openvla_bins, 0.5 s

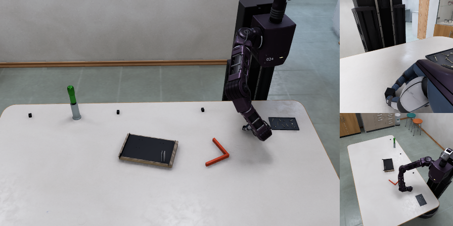R 403 77 1894, -55 23 80, 63 -51 58, 3, tips 13 28 104, 13 51 104, 6 37 56, -8 35 50, -18 34 45. Base. Camera 1328, 1 -75 -66

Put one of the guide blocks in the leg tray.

128 118 120 128 128 128 0 128 128 128 128 128 128 128 128 128 128 128 128 128 128 128 128 128 128
